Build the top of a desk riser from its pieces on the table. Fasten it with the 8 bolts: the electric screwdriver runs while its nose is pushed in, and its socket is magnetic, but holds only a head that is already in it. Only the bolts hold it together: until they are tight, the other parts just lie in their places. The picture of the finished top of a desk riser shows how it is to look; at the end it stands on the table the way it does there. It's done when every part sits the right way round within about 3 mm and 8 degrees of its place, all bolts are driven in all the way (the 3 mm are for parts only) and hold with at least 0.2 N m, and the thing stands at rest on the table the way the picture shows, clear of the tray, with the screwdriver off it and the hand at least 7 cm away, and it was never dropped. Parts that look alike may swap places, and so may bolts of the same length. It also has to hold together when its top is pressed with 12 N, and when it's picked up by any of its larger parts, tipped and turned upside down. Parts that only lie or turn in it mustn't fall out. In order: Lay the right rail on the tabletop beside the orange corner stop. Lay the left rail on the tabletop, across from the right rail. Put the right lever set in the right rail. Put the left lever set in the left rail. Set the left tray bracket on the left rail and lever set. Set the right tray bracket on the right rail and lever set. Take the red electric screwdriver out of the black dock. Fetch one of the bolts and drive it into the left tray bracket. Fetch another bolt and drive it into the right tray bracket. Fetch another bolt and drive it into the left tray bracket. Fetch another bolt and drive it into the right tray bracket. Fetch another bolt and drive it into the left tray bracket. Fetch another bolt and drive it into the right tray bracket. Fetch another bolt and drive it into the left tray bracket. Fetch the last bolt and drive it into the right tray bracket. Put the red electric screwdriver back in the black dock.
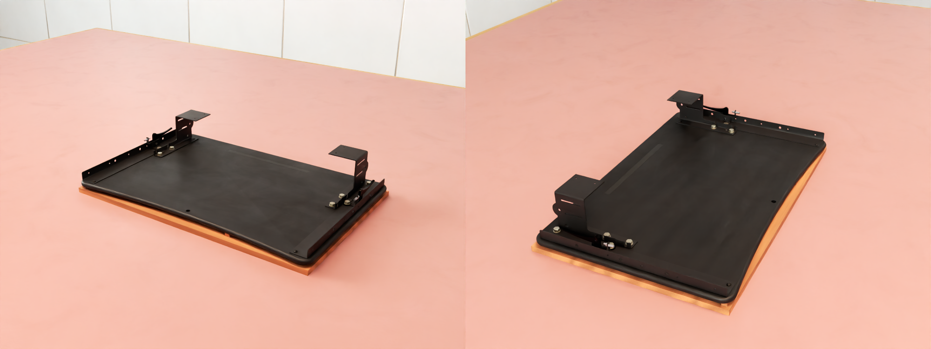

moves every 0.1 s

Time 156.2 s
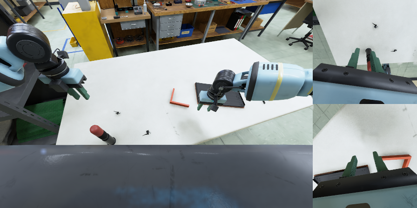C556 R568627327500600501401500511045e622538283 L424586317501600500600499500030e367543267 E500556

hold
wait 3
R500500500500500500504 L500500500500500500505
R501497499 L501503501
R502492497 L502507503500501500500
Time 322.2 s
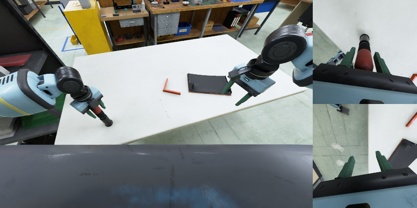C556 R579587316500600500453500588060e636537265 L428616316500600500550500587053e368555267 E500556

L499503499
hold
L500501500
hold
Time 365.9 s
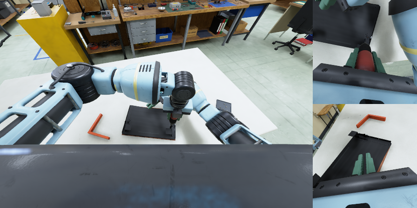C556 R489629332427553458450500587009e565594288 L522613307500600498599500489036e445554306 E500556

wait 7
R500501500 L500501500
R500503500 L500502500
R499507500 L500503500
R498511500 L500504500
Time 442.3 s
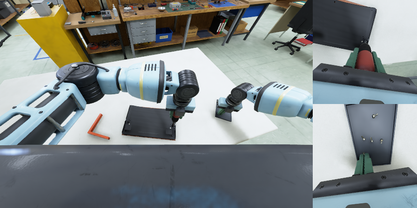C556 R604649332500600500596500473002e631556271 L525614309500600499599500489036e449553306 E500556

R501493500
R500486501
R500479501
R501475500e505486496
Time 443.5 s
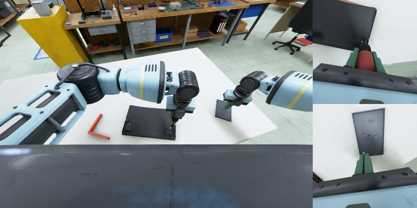C556 R604632333500600500596500473002e635549267 L525614309500600499599500489036e449554306 E500556

hold
L500503500
hold
L500503500
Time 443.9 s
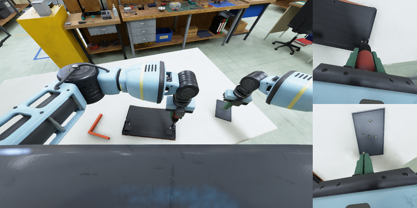C556 R604632333500600500596500473002e635549267 L525615309500600499599500489036e449554306 E500556

hold
hold
hold
hold
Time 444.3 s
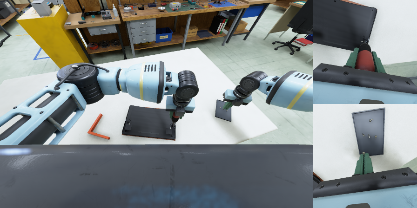C556 R604632333500600500596500473002e635549267 L525615309500600499600500490036e449554306 E500556

hold
hold
hold
hold
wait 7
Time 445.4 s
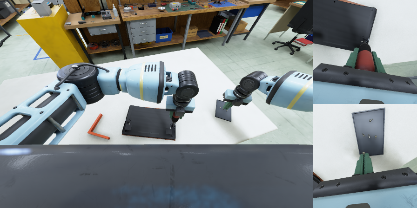C556 R604632333500600500596500473002e635549267 L525615309500600499599500489036e449554306 E500556

R498500501499503500500
R495501502499506501500
R490501503499511502500
R486501505498516502500
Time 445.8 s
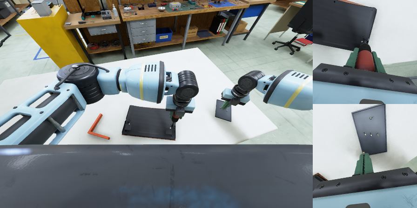C556 R601632334498600499592501460002e634549269 L525615309500600499599500489036e449554306 E500556

R481501508497521503500
R478502510497525503500
R477502509497526503500
R476501509496526504500e489501514
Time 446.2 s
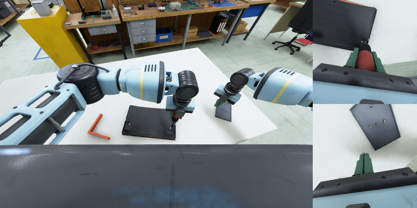C556 R591633338492600495571502429002e629552275 L525615309500600499599500489036e449554306 E500556

R475500508496526504500
R474500507495526503500
R473501506494526503500
R474500506493526503500
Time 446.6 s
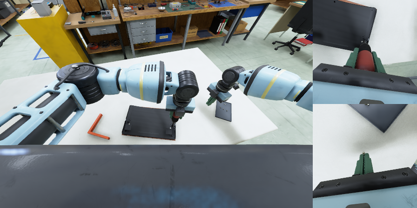C556 R580633341485598492537498407002e624553281 L525614309500600499599500489036e449554306 E500556

R474499506493526503500
R473499505493526503500e487501511
R473499504492526503500
R472499503491526503500
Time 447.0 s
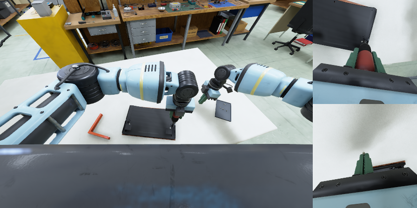C556 R568633343476596488498487401002e618554286 L525615310500600499599500489036e449554306 E500556

R473501501490525502500
R473500502490524502500
R473500502490524502500
R472499501489524502500e487502510
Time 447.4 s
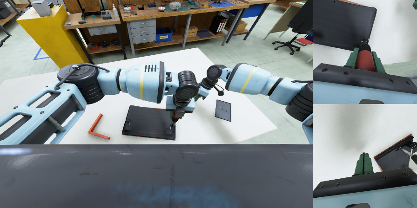C556 R557633344469594484467474409002e613557290 L525615310500600499599500489036e449554306 E500556

R472499501488524501500
R472499501488523501500
R472499500487523501500
R472499498486523501500
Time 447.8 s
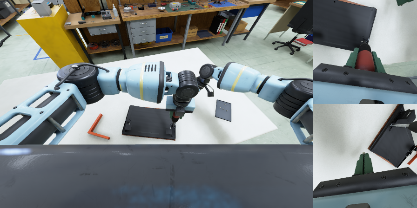C556 R543632344460589478435456438002e606558294 L525615309500600499599500489036e449554306 E500556

R472500498486523501500
R472500498485522500500e485503507
R471499497484522500500
R471498497484522500500
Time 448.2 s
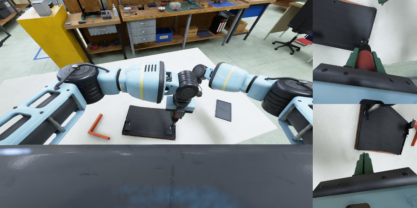C556 R530631342451583473420445475002e600560297 L525615309500600499599500489036e449554306 E500556

R472500496483521499500
R472500496483521499500
R472500495482520499500
R473499495482519499500e485503505
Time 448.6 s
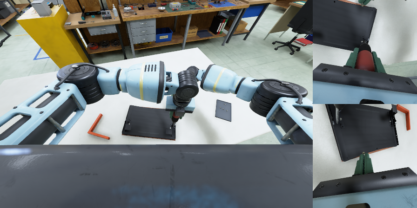C556 R519631340445577469417445511002e593564299 L525615309500600499599500489036e449554306 E500556

R473498495482519498500
R473498496481519498500
R473499495480518498500
R474499495480517498500
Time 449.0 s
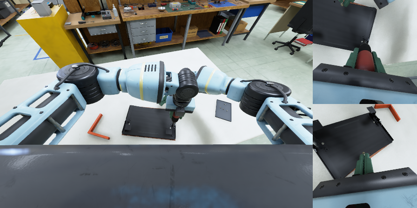C556 R506630338436568463426459553002e586565300 L525615309500600499599500489036e449554306 E500556

R474499494479516497500
R475499492479516497500
R476498492479515497500
R477500494480514497500
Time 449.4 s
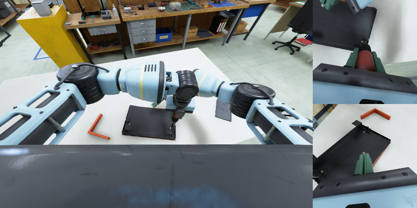C556 R495630334430558459440484579002e578569301 L525615309500600499599500489036e449554306 E500556

R480504495483512497500
R483509495488509498500
R489515495493505499500
R493519496497502500500
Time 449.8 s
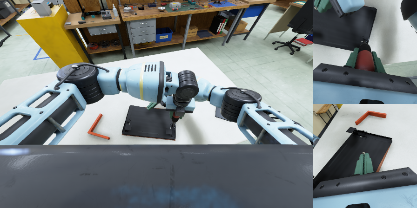C556 R488635332427553458450499586002e572574300 L525615309500600499599500489036e449554306 E500556

R495519498499501500500
R496518498
R497515498
R498511499
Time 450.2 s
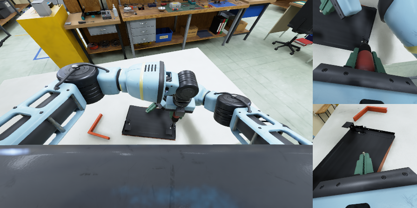C556 R487642331427553458450500587002e567578298 L525615309500600499599500489036e449554306 E500556

R499507500
R500506500
R501506500
R500507499
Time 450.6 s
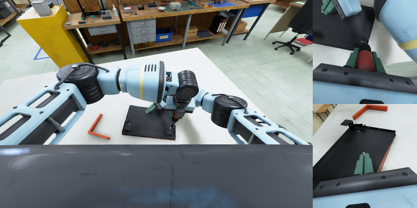C556 R486644331426553458450499587002e565580298 L525615309500600499599500489036e448554306 E500556

R500508499
hold
hold
hold
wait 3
